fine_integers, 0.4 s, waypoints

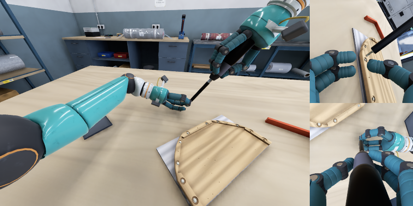R 528 -110 196, -4 48 -87, -25 84 48, 19, tips 0 -17 145, 12 19 146, -12 18 145. L 519 -41 60, 3 -95 -31, -62 -26 74, 14, tips 0 16 129, 12 -15 131, -12 -15 130. Base. Head 12 36. Camera 194 18 298, 79 16 -59, 20 -98 0
52788,-10954,19588,-3910,29906,7791,1879,0,-1741,14459,1152,1857,14644,-1151,1840,14537,51946,-4073,6028,18180,-6120,4845,1447,0,1638,12939,1152,-1533,13077,-1152,-1506,13029,0,0,0,2052,6290

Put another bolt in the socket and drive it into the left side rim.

52824,-11144,19881,-3911,29906,7785,404,0,1106,12888,1151,-809,13452,-1152,-164,13734,51884,-3783,6128,18179,-6121,4846,1510,0,1696,12938,1151,-1546,13070,-1151,-1519,13021,-1,-14,0,2039,6290
